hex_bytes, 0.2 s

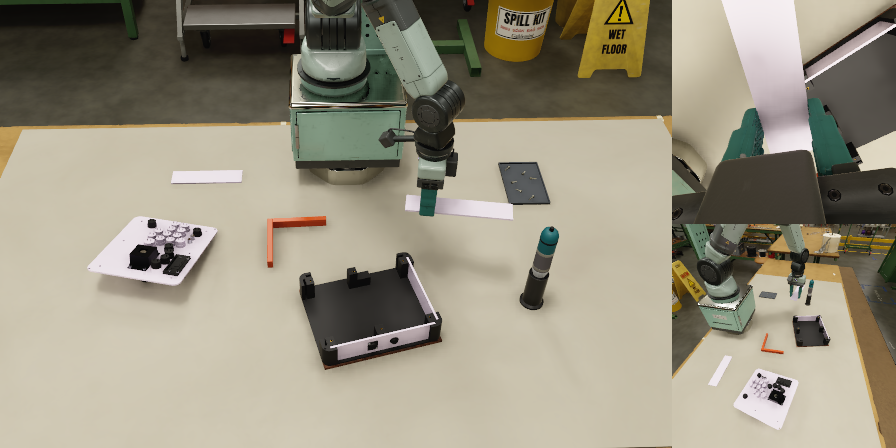R 176 972 1058, 0 100 0, -14 0 -99, 43. Camera 1168, 0 70 72, 100 0 0

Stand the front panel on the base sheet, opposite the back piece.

5EE8EA88A7F97EDACA9F1
